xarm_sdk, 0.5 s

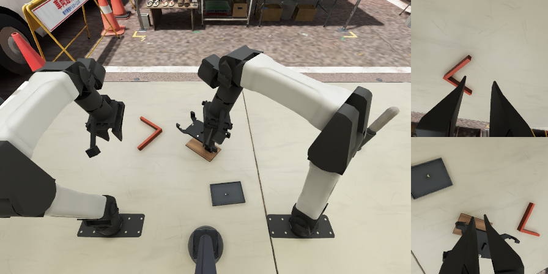R 241 -3 193, -11 35 -93, 1 94 35, 15. L 288 304 159, 25 -1 -97, 0 100 -1, 40. Camera -85 0 639, 62 0 -78, 0 -100 0
right.set_servo_cartesian([241.5, -3.4, 193.5, 159.6, -5.9, -178.5])
right.set_gripper_position(169)
left.set_servo_cartesian([287.6, 303.9, 158.9, -179.6, 14.6, -179.8])
left.set_gripper_position(457)

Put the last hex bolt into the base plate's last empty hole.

right.set_servo_cartesian([196.1, -25.9, 171.2, 168.7, 3.2, -145.7])
right.set_gripper_position(173)
left.set_servo_cartesian([287.6, 303.8, 158.8, -179.6, 14.6, -180.0])
